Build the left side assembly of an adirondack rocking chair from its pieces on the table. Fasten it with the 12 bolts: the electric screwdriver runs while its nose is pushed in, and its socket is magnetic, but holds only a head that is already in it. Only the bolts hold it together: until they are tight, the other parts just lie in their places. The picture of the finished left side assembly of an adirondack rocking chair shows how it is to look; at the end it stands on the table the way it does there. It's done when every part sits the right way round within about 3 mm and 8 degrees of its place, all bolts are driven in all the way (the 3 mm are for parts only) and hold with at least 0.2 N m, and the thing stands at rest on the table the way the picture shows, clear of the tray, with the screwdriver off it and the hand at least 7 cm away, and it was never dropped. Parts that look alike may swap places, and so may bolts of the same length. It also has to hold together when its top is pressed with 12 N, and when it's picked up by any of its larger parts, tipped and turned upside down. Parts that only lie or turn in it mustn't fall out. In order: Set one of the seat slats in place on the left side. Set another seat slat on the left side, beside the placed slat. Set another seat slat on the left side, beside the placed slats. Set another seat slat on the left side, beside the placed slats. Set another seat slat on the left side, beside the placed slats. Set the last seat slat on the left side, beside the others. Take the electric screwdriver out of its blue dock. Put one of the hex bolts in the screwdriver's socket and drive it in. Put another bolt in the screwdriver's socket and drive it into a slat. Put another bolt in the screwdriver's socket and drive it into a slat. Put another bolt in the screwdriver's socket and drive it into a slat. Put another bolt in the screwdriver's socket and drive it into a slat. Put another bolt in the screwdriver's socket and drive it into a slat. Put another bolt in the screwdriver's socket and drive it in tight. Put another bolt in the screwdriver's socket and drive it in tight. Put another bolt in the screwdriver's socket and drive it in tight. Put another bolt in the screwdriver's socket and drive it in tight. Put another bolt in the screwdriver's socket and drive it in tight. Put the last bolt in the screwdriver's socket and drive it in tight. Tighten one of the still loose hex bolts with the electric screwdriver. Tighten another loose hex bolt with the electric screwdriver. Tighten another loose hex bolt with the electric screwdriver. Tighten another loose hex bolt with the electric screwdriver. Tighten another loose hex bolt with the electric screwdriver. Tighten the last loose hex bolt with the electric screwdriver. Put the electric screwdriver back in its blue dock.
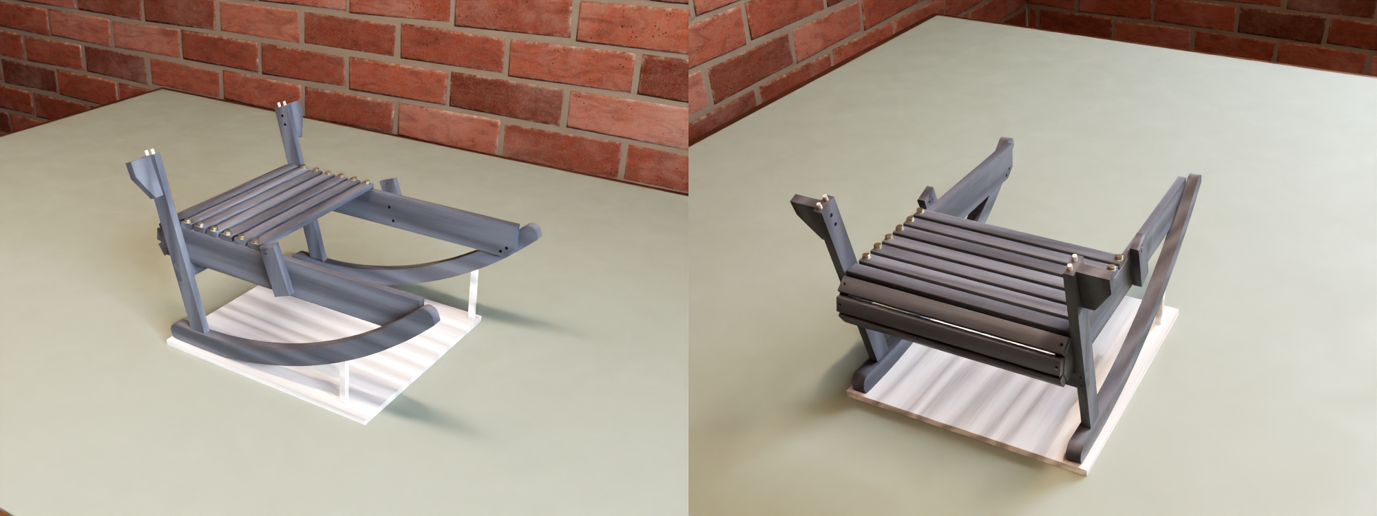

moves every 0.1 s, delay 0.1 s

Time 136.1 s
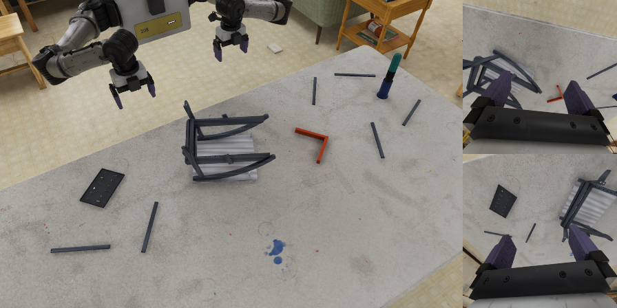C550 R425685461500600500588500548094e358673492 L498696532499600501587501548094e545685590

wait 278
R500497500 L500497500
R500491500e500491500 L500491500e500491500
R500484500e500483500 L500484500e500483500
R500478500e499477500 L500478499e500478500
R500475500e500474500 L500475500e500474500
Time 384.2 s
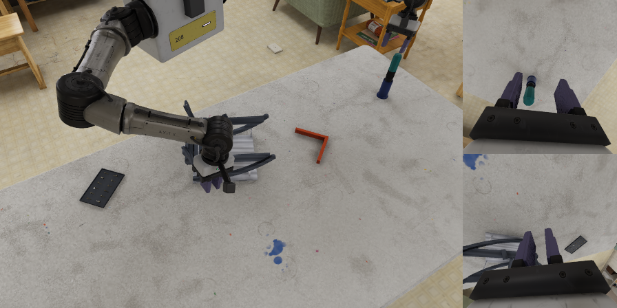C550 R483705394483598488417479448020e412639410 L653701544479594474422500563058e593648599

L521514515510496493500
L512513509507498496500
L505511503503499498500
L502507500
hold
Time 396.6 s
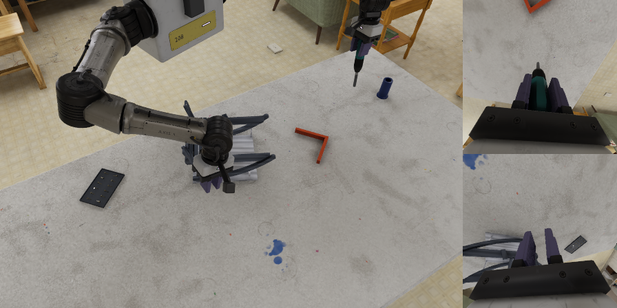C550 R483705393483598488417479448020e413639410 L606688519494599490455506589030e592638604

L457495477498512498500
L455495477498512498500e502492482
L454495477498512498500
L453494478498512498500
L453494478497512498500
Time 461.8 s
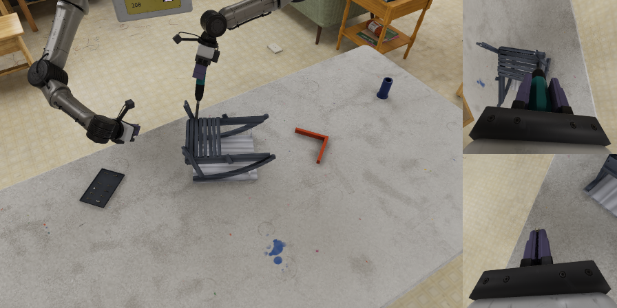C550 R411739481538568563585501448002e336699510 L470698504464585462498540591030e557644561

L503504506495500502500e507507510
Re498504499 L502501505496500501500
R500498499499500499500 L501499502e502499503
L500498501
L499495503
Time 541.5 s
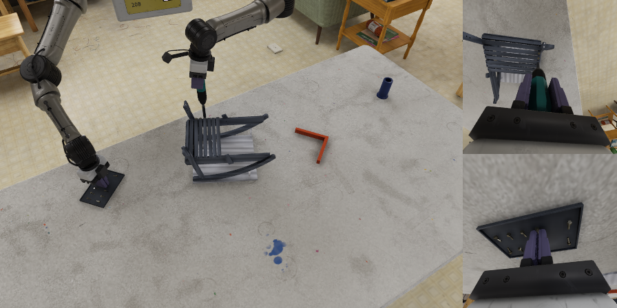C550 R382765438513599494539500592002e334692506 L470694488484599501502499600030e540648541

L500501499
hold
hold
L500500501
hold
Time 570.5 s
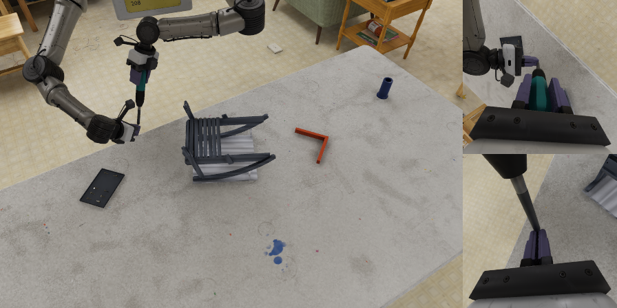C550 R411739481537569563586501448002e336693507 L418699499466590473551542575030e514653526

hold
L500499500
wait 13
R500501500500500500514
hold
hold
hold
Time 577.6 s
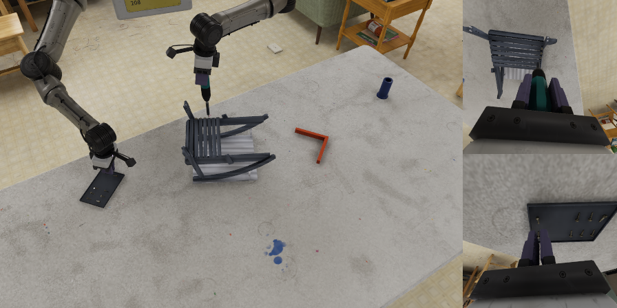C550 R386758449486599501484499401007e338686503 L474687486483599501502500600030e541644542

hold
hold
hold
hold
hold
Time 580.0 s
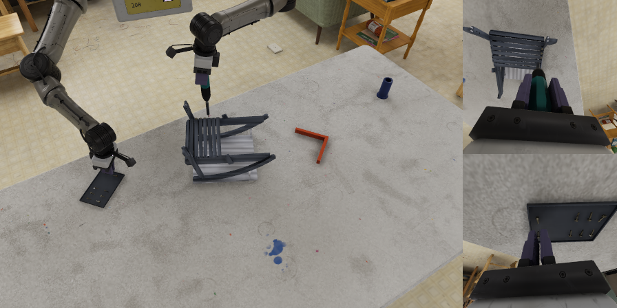C550 R386758449486599501484499401007e337688503 L474687486483599501502499600030e541643542

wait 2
R500501500 L500500500
R500503499 L500501501
R501506499 L500503503
R501509499 L500506505
R501510499 L500508505
R501509499 L500506504
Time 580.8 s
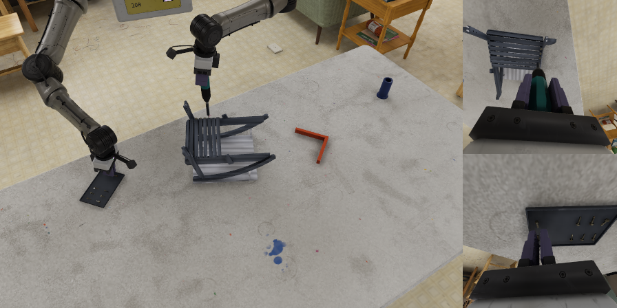C550 R386762449486599501484499401007e339690503 L474690488483599501502499600030e542645543

R501507499 L500504502
R500506499500499500500 L501503500
R500505500 L501502500
R500503500 L501501500
hold
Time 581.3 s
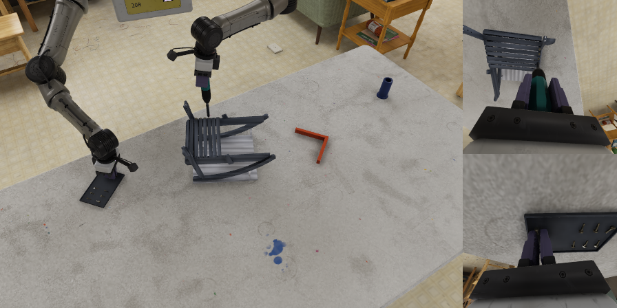C550 R387765449486599501485499401007e340691503 L474692488483598501502499600030e542646543

R500501500
hold
hold
hold
hold
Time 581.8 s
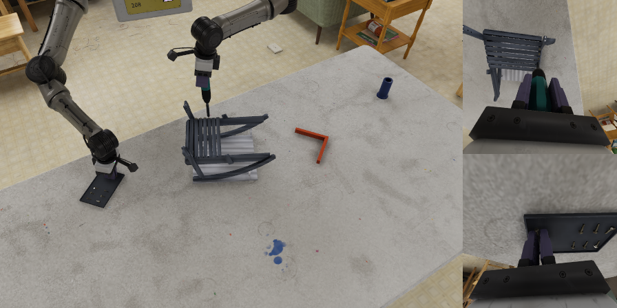C550 R387765449486599501485499401007e340691503 L474692488483598501502499600030e542646543

hold
hold
hold
hold
hold
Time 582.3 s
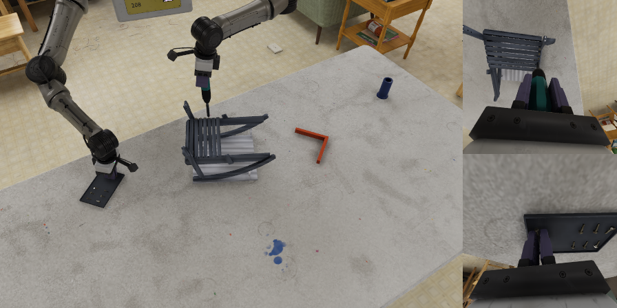C550 R387765449486599501485499401007e340691503 L474692488483598501502499600030e542646543

hold
hold
R500501501500500501497
L501500500
L501498500
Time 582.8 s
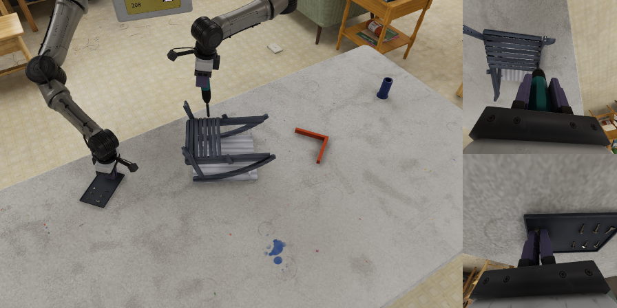C550 R387765449485599501485499401007e341691503 L474692488483598501502499600030e542646543

hold
L500497500
hold
L500499500
L500501500
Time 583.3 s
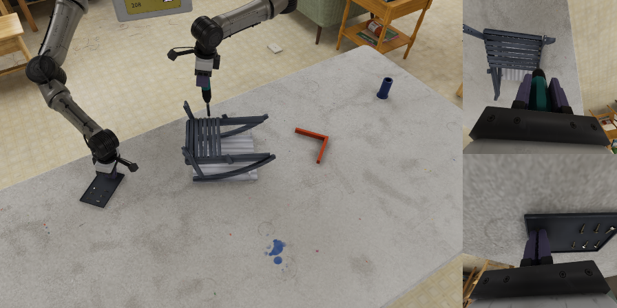C550 R387765449485599501485499401002e340691503 L474691488483599501502499600030e542645543

L500502500
hold
L500501500
hold
hold
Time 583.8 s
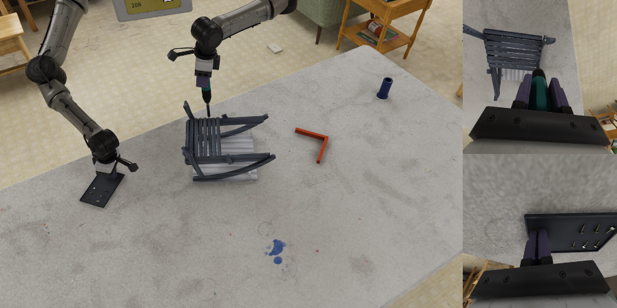C550 R387765449485599501485499401002e340691503 L474692488483599501502499600030e542646543

hold
hold
hold
hold
hold
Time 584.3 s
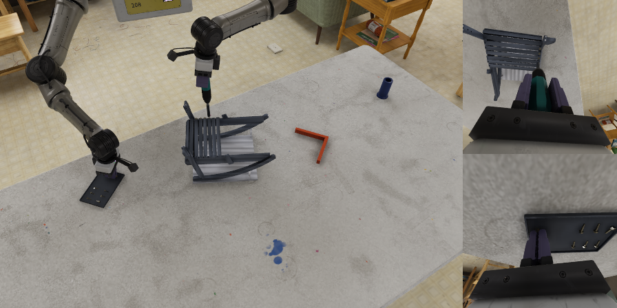C550 R387765449485599501485499401002e340691503 L474692488483599501502499600030e542646543

hold
hold
hold
hold
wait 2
L500500501
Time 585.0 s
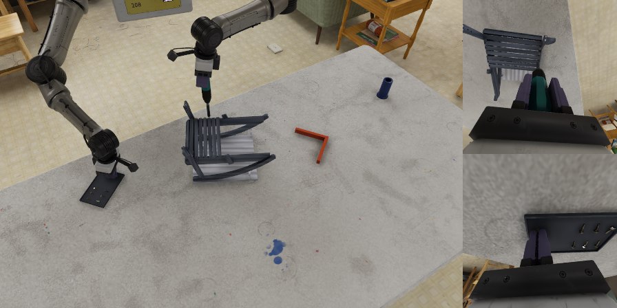C550 R387765449485599501485499401002e340691503 L474692488483599501502499600030e542646543

L500499501
L500497500
L500494498
L500492496
L500492496
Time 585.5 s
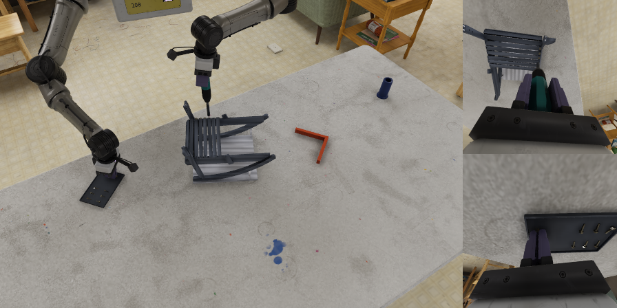C550 R387765449485599501485499401002e340691503 L474690487483599501502499600030e542645543

L500493496
L499494496
L499495496
hold
L501498499
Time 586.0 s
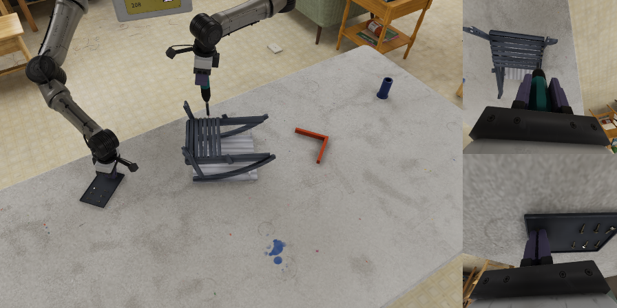C550 R387765449485599501485499401002e340691503 L474688485483599501502499600030e541644542

hold
L500499500
hold
hold
hold
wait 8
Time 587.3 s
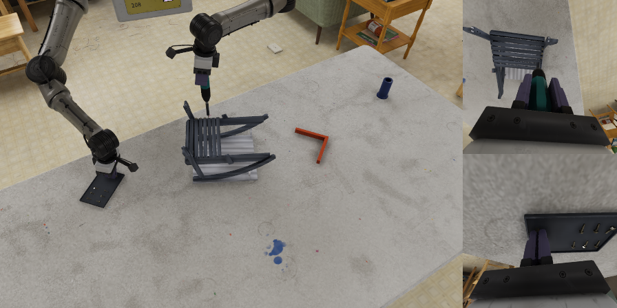C550 R387765449485599501485499401002e340691503 L474688485483599501502499600030e541644542

hold
hold
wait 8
L500500501
L500502502
L500504504
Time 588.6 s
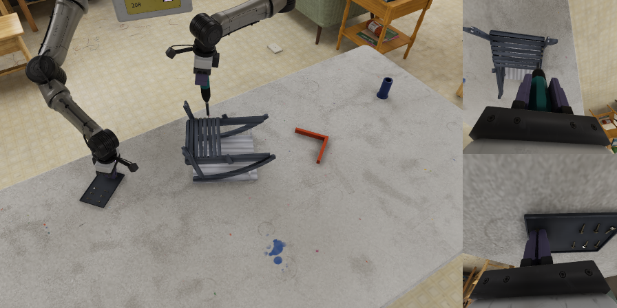C550 R387765449485599501485499401002e340691503 L474688486483599501502499600030e541644542

L500506506
L500506506
L501505504
L501504502
L501503501
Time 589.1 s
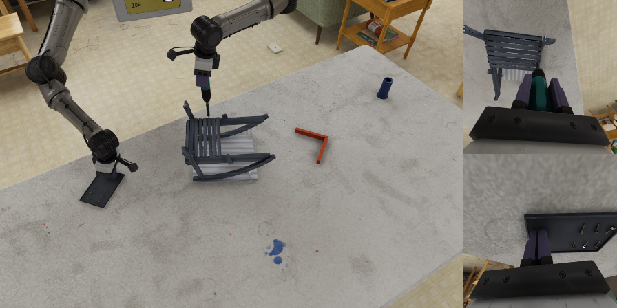C550 R387765449485599501485499401002e340691503 L474691488483599501502499600030e542646543

L500501500
L500501500
hold
hold
hold
hold
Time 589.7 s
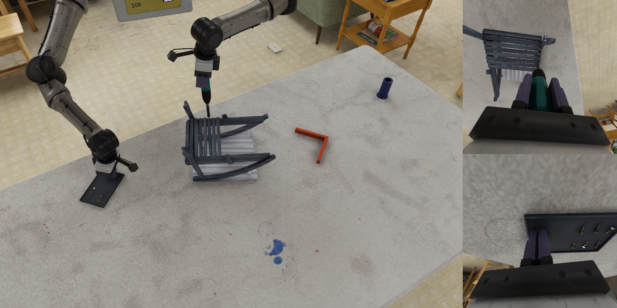C550 R387765449485599501485499401002e340691503 L474692488483599501502499600030e542646543

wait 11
L501499501
hold
L501500501
L501501500
L501502500
L500502500
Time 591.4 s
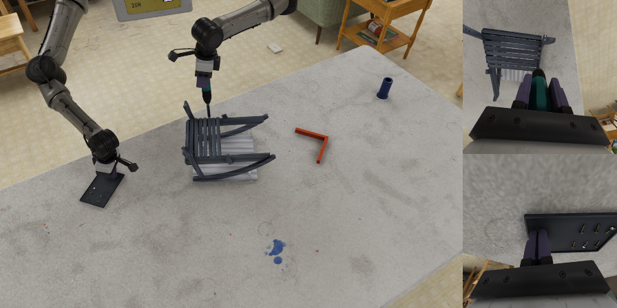C550 R387765449485599501485499401002e340691503 L475693488483599501502499600030e543647544

L500502501
hold
L501500501
L501500500
hold
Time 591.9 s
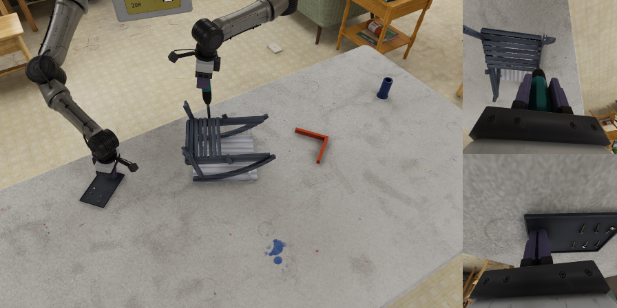C550 R387765449485599501485499401002e340691503 L475694489483598501502499600030e543647544

hold
L500500500
hold
hold
hold
hold
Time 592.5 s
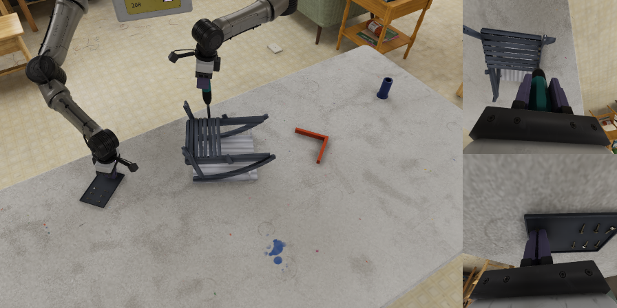C550 R387765449485599501485499401002e340691503 L475694489483599501502499600030e543647544

hold
hold
hold
hold
hold
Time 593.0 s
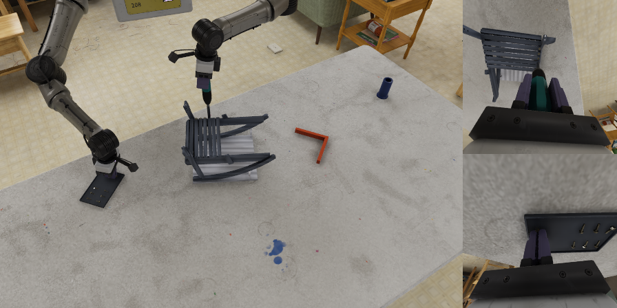C550 R387765449485599501485499401002e340691503 L475694489483599501502499600030e543647544

hold
hold
hold
R500499500 L500502500
R500495501 L500503500
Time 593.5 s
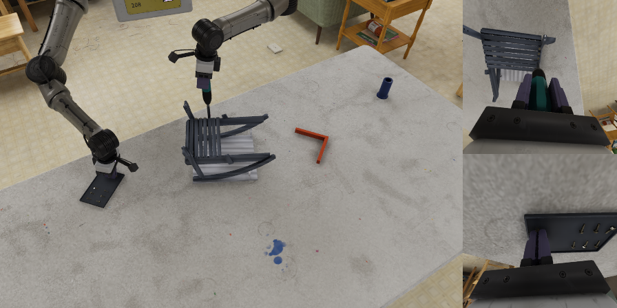C550 R386765449485599501485499401002e340691503 L475694489483599501502499600030e543647544

R500489501500500499500 L500505500
R501484504501498498500 L500506500
R502481513503495495500
R504480522504491492500
R506482530505487489500
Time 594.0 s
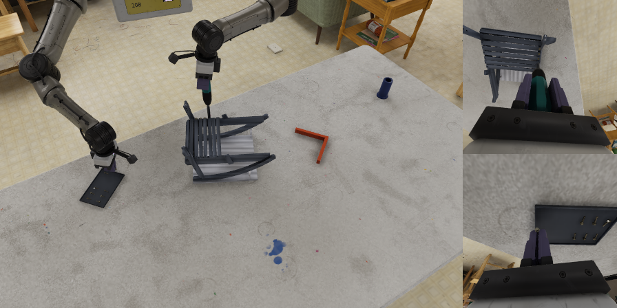C550 R388756454492600504492503400002e333688504 L475694488483598502502499600030e543648543

R508484536507483486500e472494510 L500504501
R511487542509480483500
R514487543510477480500
R517487539511475479500
R519487532511475479500 L500503500
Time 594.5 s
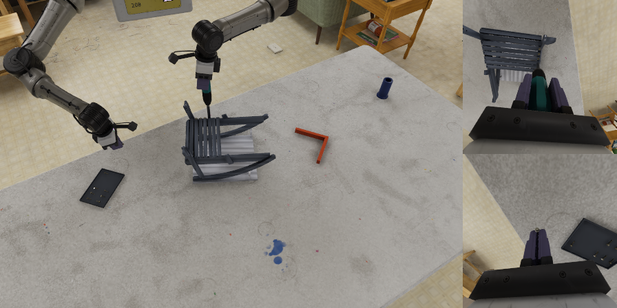C550 R393749473517597519529513405002e321687509 L475695489483599501502499600030e543648544

R521486523510476479500
R521486515510476479500
R523487507510476479500
R523488502510478481500 L500502501
R520490499508481484500 L501500501
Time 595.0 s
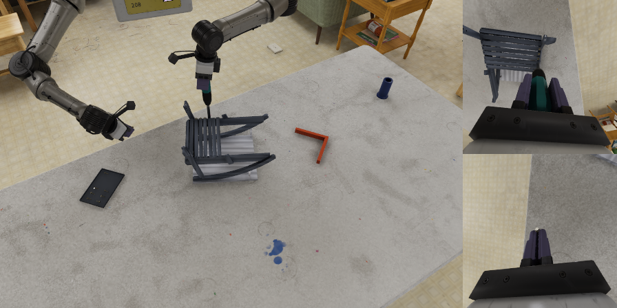C550 R405742482536580548572509431002e324691510 L475695489483599501502499600030e543647543

R515493499506486488500 L500499501
R509496499504491492500 L500500500
R505497499502494495500
R503498499501497498500
hold
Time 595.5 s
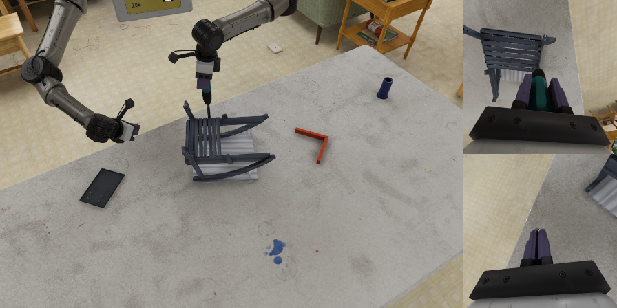C550 R411739481537569562586500449002e335694507 L475694489483599501502499600030e543647544

R500501500500500500500
hold
hold
hold
hold
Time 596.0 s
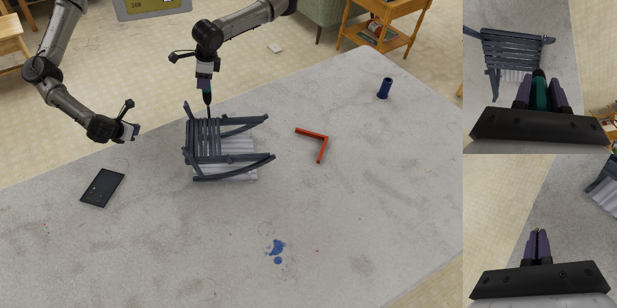C550 R411739481537569563586500449002e335694507 L475694489483599501502499600030e543647544

hold
hold
hold
hold
hold
